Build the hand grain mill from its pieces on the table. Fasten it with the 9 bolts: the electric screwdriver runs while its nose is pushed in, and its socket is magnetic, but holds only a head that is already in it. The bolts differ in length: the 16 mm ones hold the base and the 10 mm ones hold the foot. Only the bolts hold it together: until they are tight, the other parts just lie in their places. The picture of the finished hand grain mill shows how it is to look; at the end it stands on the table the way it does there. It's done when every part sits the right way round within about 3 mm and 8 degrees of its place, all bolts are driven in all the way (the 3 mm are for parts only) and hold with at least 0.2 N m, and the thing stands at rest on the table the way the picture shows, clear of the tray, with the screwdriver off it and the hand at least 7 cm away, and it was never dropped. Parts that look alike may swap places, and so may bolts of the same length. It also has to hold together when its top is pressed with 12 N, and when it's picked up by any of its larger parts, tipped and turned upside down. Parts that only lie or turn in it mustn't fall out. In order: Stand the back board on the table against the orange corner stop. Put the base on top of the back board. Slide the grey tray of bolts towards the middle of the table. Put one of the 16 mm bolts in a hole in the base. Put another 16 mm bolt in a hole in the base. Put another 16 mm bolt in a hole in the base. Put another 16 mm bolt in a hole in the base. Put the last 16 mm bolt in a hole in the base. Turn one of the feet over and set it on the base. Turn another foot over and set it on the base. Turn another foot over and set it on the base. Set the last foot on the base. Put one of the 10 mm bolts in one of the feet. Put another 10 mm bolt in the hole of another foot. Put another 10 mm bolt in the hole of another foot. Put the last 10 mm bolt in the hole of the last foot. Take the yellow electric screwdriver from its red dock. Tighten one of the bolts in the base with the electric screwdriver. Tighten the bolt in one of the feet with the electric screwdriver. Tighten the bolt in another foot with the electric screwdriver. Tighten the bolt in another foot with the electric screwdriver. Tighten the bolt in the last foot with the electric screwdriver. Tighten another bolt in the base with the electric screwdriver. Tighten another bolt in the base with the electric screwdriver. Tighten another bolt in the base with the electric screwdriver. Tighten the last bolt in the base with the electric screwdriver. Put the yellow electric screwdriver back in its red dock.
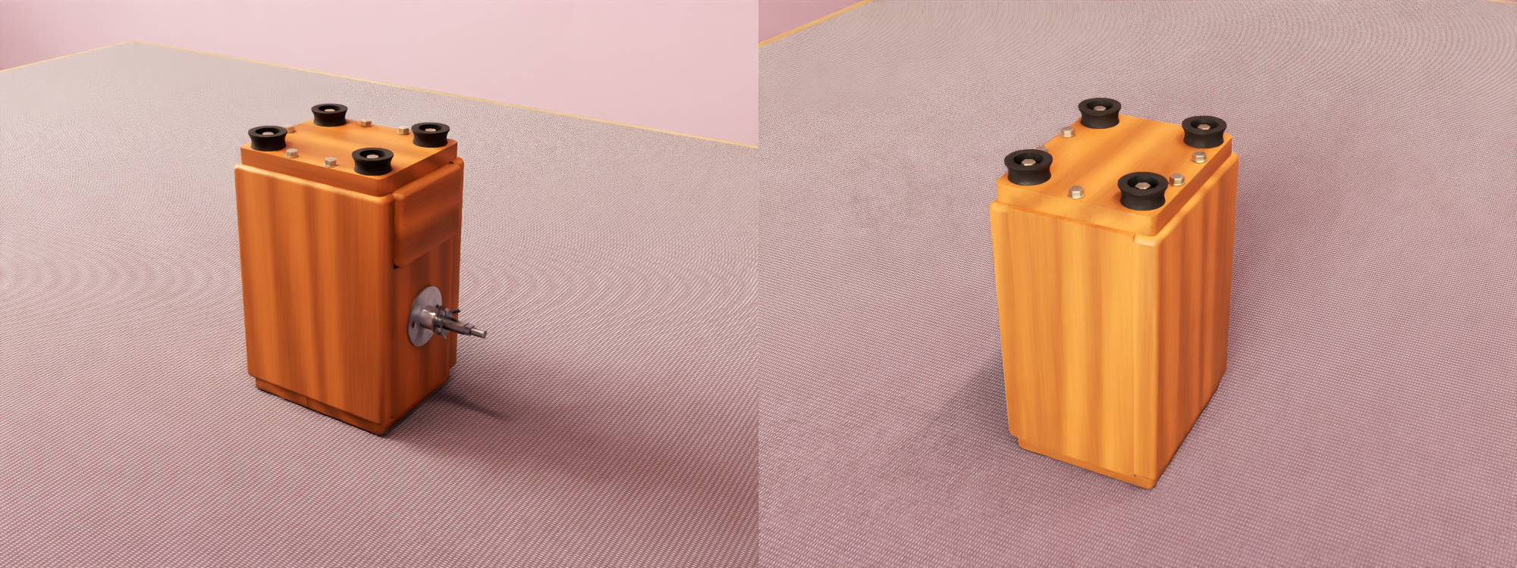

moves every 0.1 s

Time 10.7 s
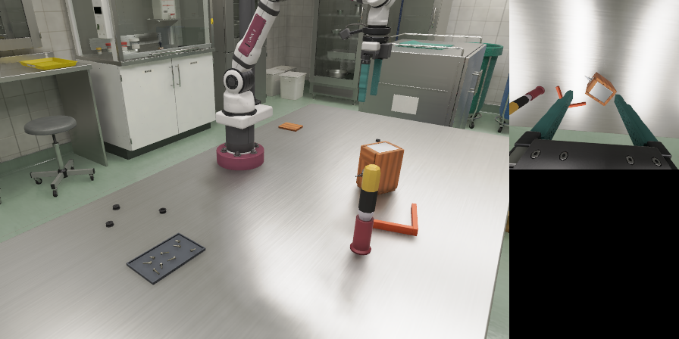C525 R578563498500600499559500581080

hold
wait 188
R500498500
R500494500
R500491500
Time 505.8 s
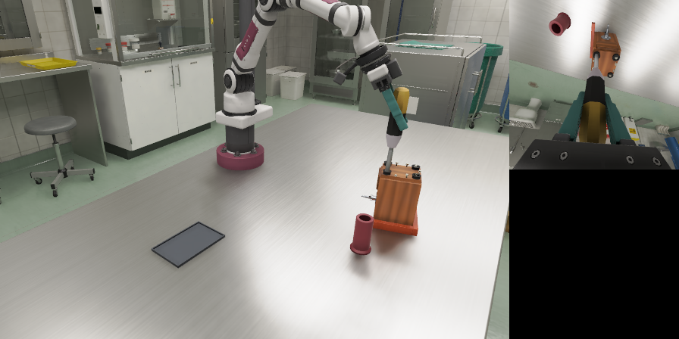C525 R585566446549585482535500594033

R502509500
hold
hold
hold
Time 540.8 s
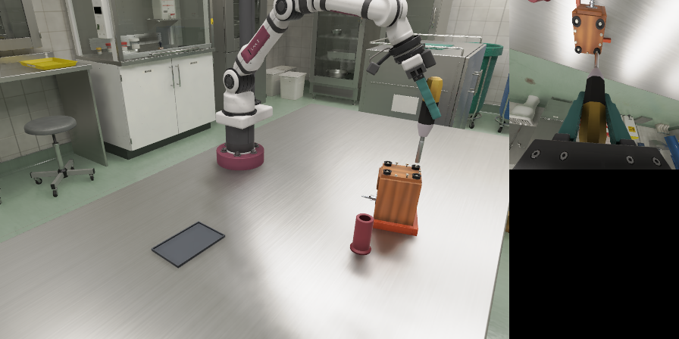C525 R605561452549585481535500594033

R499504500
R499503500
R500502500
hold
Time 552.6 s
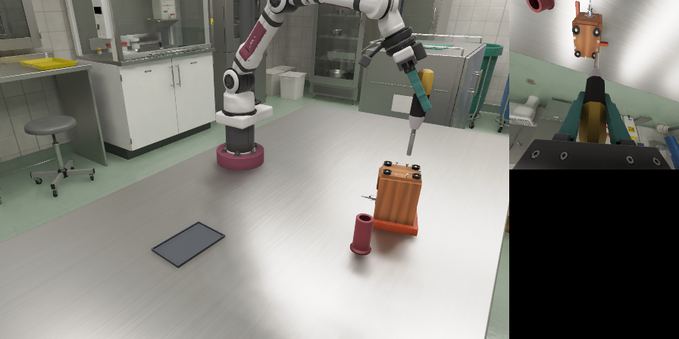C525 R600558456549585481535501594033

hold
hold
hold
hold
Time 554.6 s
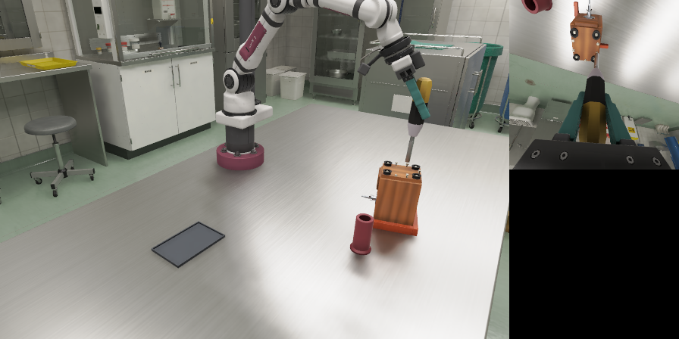C525 R601563456549585481535500594033

R499504500
R499503500
R500504500
R500505500
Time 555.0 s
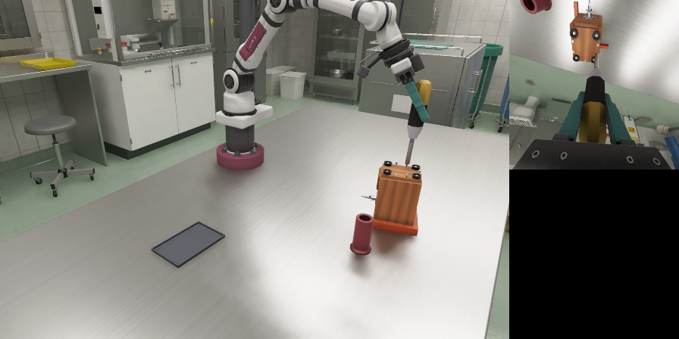C525 R600564456549585481535501594033

R500505500
hold
R500502500
R500500500
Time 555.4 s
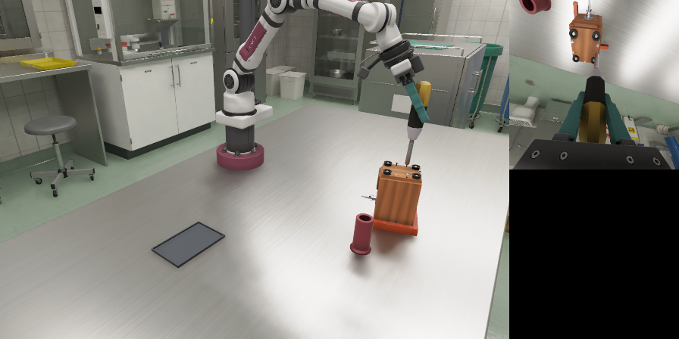C525 R600564456549585481535500594033

R500500500
R500500500
hold
hold
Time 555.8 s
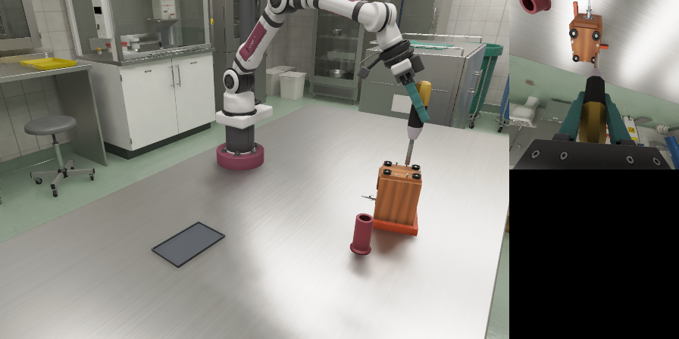C525 R601564456549585481535500594033

hold
hold
hold
hold
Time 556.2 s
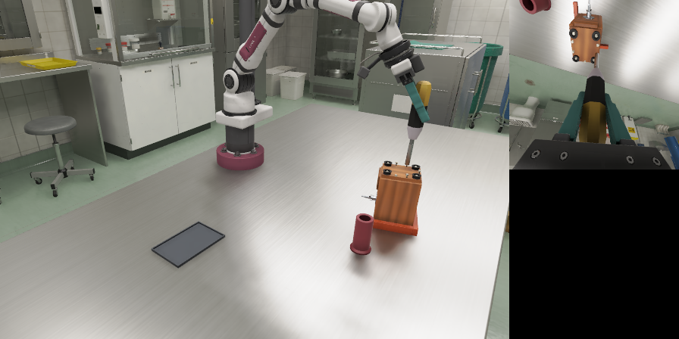C525 R601564456549585481535500594033

hold
hold
hold
hold
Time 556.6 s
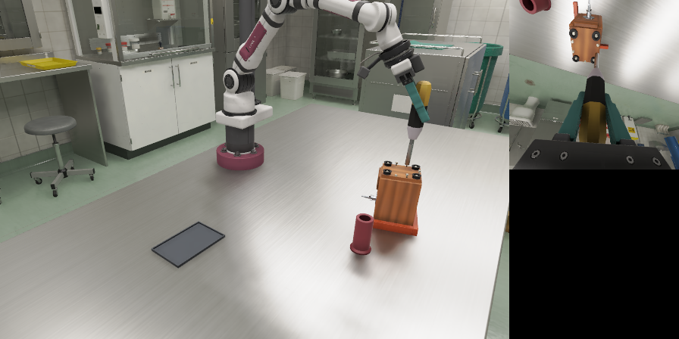C525 R601564456549585481535500594033

hold
hold
hold
hold
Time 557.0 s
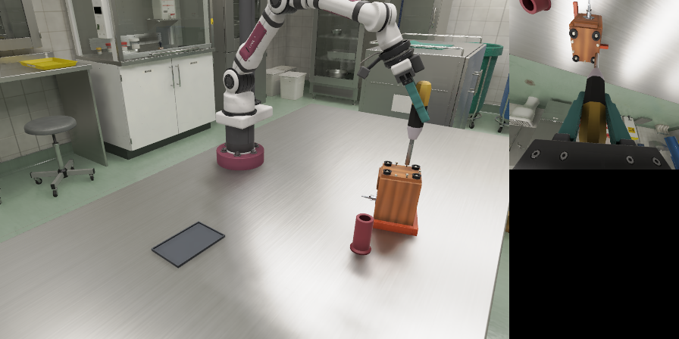C525 R601564456549585481535500594033

hold
hold
hold
R500501500
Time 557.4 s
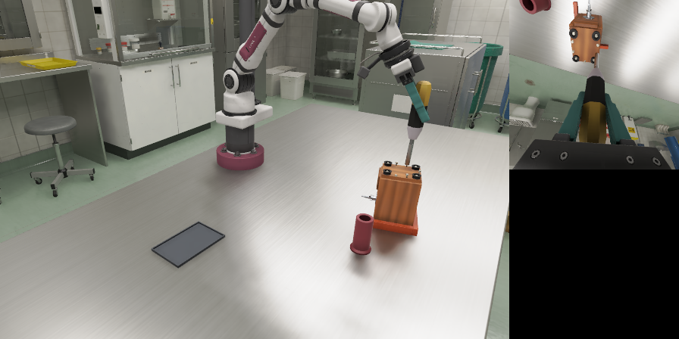C525 R601564456549585481535500594033

R500503500
R500506500
R500508499
R501508499
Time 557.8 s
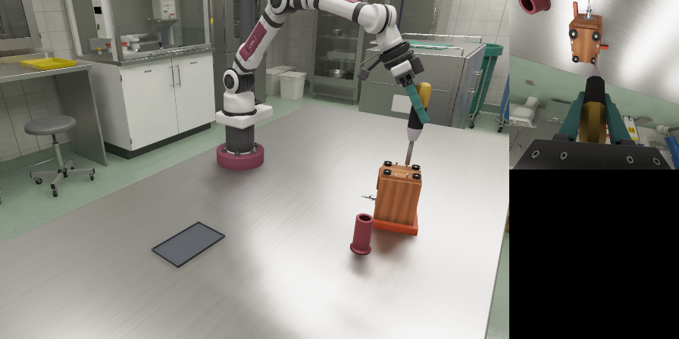C525 R601565456549585481535500594033

R501509499
hold
hold
R501509500
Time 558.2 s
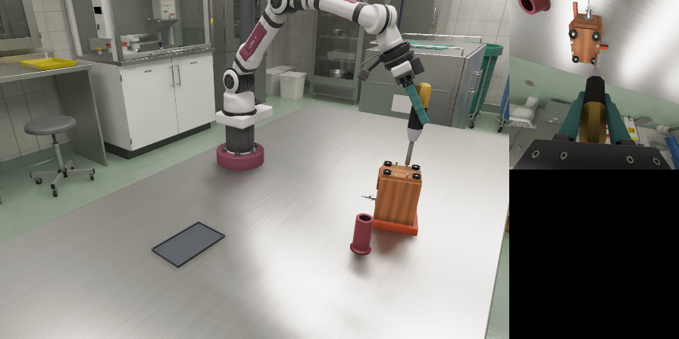C525 R601565456549585481535500594033

hold
hold
hold
R501509499
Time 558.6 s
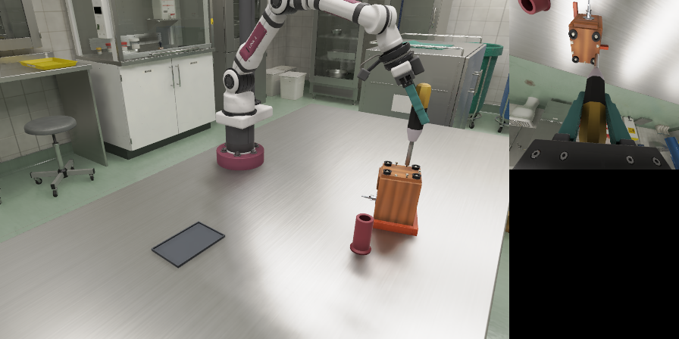C525 R601566456549585481535500594033

hold
hold
R501509499
hold
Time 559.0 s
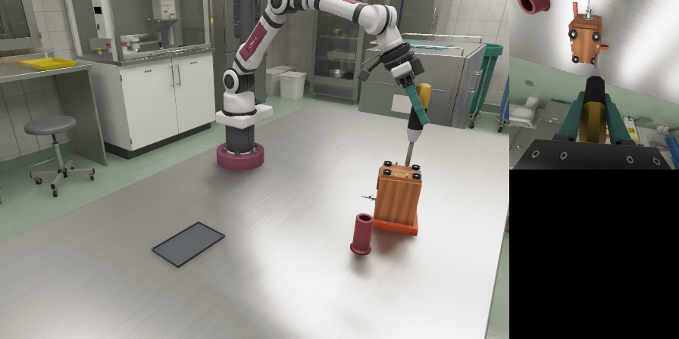C525 R601566456549585481535500594033

R500510499499500500500
R500509498498500500500
R500509497497499501500
R500509496
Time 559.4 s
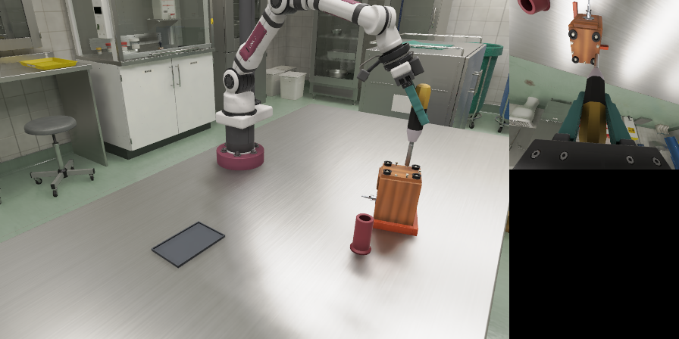C525 R601566456549585481535500594033

R499509495496500501500
R499510495495500502500
hold
hold
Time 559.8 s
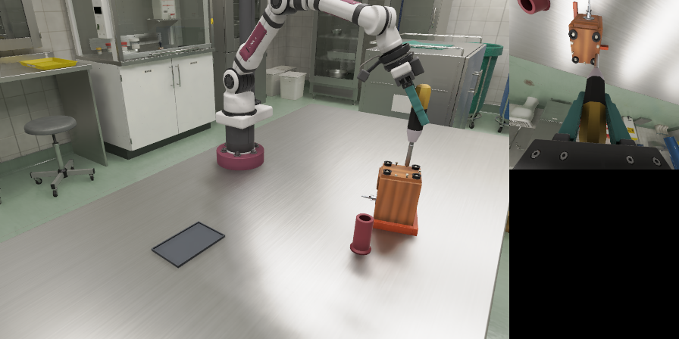C525 R601566456549585482535500594033

hold
hold
hold
R499510495
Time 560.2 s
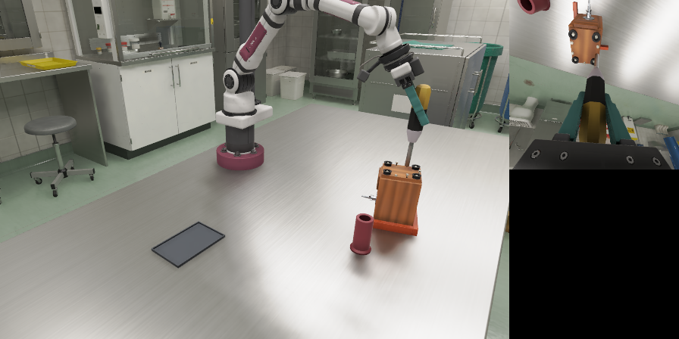C525 R601566456549585482535500594033

hold
hold
hold
hold
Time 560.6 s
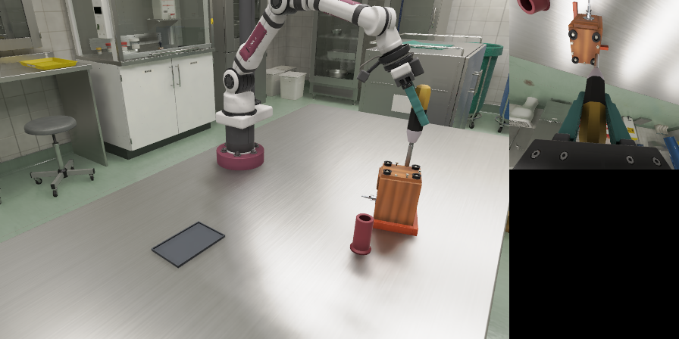C525 R601566456549585482535500594033

hold
R499510495
hold
hold
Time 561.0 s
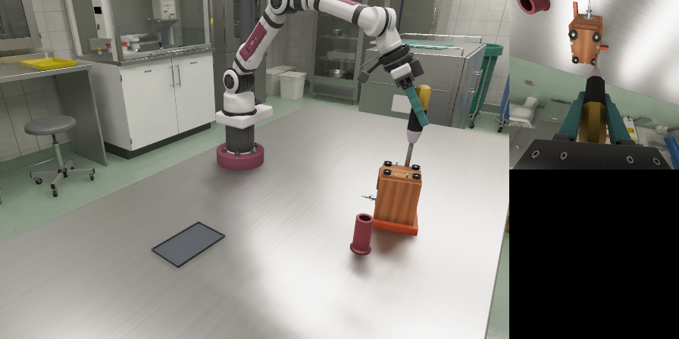C525 R601567455549585482535500594033

hold
R499509496495500502500
hold
hold
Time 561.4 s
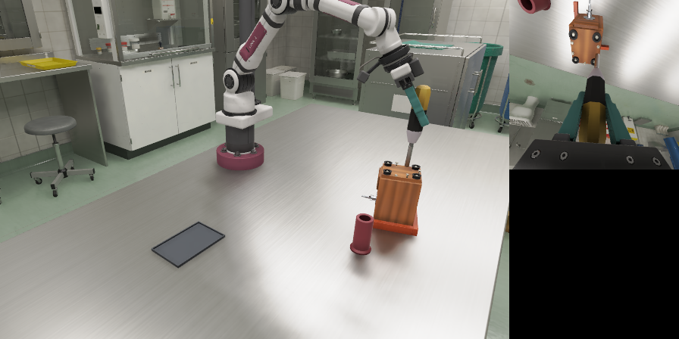C525 R601567456549585481534501594034

hold
hold
hold
hold
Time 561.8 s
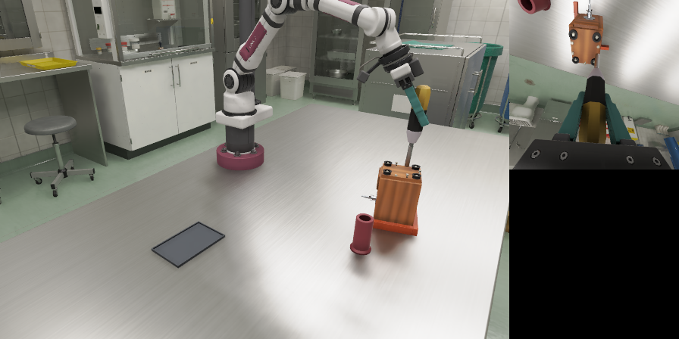C525 R601567456549585481535501594034

hold
hold
hold
hold
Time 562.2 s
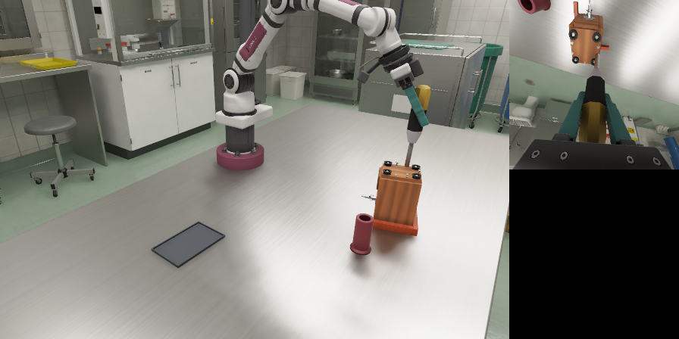C525 R601567456549585481535501594034

hold
hold
hold
hold
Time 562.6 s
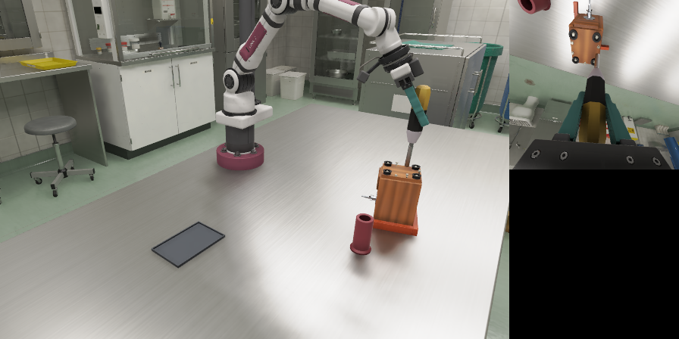C525 R601567456549585481535501594034

hold
hold
hold
hold
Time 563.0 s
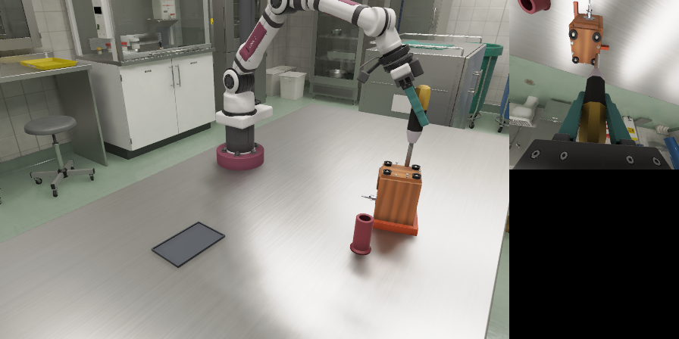C525 R601567456549585481535501594034

hold
hold
hold
hold
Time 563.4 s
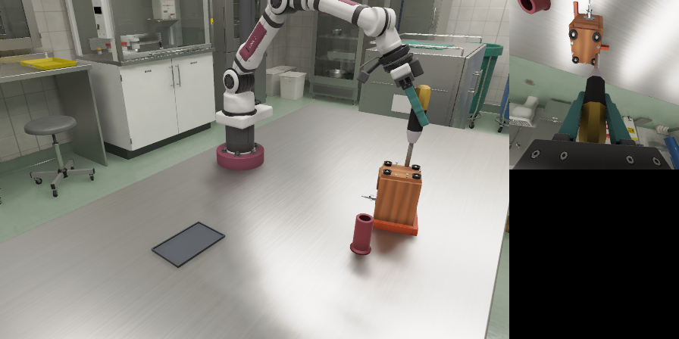C525 R601567456549585481535501594034

hold
R500509495
R500509496497500501500
R501509496
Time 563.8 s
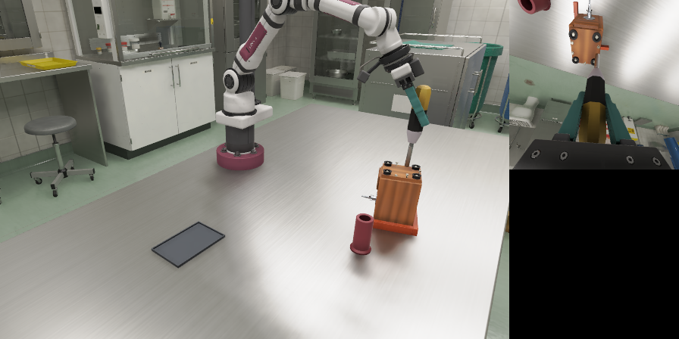C525 R601567455549585481535501594034

R501509498498500501500
R501508498499500500500
R501508499
R501507499
